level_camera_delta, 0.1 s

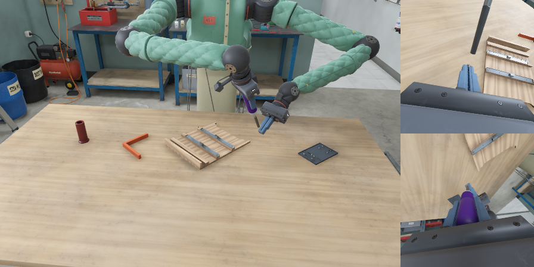R 183 476 985, 34 88 34, -44 -17 88, 33. L 259 640 1057, -58 59 -56, -70 -1 72, 2. Base. Camera 760, 0 53 85, 100 0 0

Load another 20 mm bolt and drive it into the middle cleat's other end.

R500499500500500500467 L500500501500500500498 B500500500
